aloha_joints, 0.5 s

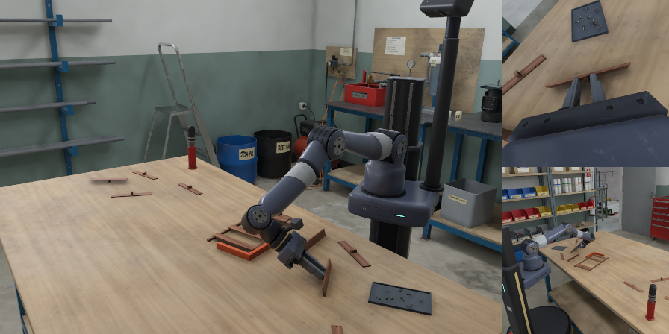R joints 18 83 31 44 98 -129, 637 -28 24, -20 79 -59, 97 24 0, 21. Torso joints 455. Base. Camera 1669 334 660, -83 -47 -30, -49 87 0
[0.315, 1.452, 0.546, 0.765, 1.715, -2.250, 0.19, 0.455, 0.000, 0.000, 0.000]

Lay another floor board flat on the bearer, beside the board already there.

[0.317, 1.470, 0.531, 0.763, 1.713, -2.251, 0.19, 0.455, 0.000, 0.000, 0.000]
